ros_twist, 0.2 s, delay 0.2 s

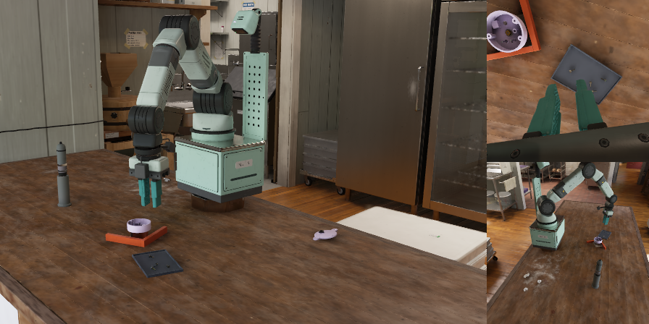R 442 247 159, -6 -3 -100, -43 90 0, 24. Camera 1214 1442 597, -66 -71 -23, -74 68 1

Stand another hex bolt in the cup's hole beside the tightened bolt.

twist: {linear: {x: 0.034, y: 0.086, z: -0.024}, angular: {x: 0.00, y: -0.01, z: -1.05}}
gripper: {position: 0.024}
